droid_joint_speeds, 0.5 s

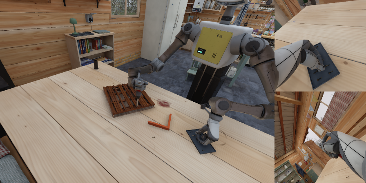R joints 35 12 -12 68 131 -56 -16, 677 29 231, -33 92 20, 89 24 38, 0, tips 25 82 121, 25 85 103, 5 45 78, -12 38 72. L joints 10 51 -39 119 15 -84 121, 530 342 5, 18 -33 -93, -47 -86 22, 0, tips 19 -44 122, 20 -56 122, 7 -47 76, -11 -44 67. Torso joints 730. Base. Camera 1104 475 605, -50 -65 -57, -83 55 9

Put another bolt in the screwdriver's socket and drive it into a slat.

[0.00, 0.00, 0.00, 0.01, 0.00, 0.00, 0.00, 1.00, 0.000, 0.000, 0.000, 0.000, 0.000, 0.000, 0.000, 0.000, 0.000, 0.000, 0.000, 0.000, 0.01, 0.02, 0.03, 0.05, 0.03, -0.05, -0.01, 1.00, 0.000, 0.000, 0.000, 0.000, 0.000, 0.000, 0.000, 0.000, -0.008, 0.000, -0.003, -0.008, 0.000, 0.000, 0.000, 0.000]
